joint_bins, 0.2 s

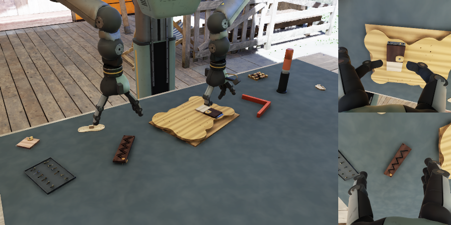R joints 93 67 -107 90 -76 1 23, 499 -475 133, 0 0 -100, 0 100 0, 126, tips 0 -75 145, 23 74 147, 0 74 147, -23 74 147. L joints 92 -7 -118 72 -65 11 -82, 512 -67 77, -2 3 -100, 29 -96 -4, 49, tips 0 34 129, 23 -100 132, 0 -32 131, -23 -99 133. Torso joints 757. Base. Camera 1342 -773 644, -75 44 -50, 51 86 0

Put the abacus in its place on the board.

128 128 128 128 128 128 128 255 128 128 128 128 128 128 128 128 128 128 128 128 132 129 130 131 125 130 128 99 128 128 128 128 128 128 128 128 128 128 127 127 128 128 128 128
